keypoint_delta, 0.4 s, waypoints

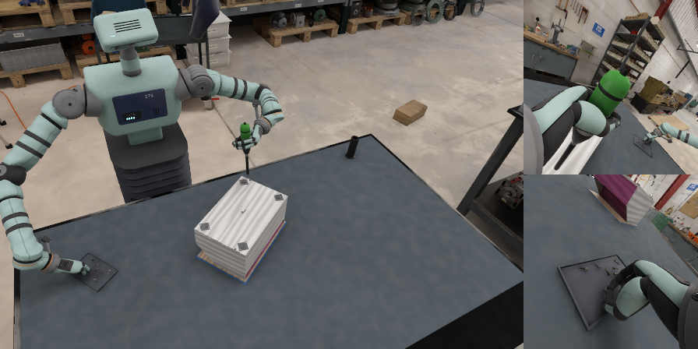R -572 1144 667, 1 98 21, 100 0 -6, 0, tips 15 34 89, 16 45 91, 5 38 53. L -53 792 984, -92 26 -31, -31 3 95, 0, tips 12 -35 102, 18 -40 103, 4 -38 102. Base. Camera 1151, 4 69 72, 100 -5 0

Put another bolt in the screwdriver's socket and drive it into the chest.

R525450501499500498499500499t500505498i500495497m500500500 L407503469512542525502529525t508482492i498519489m500501499 B500500500
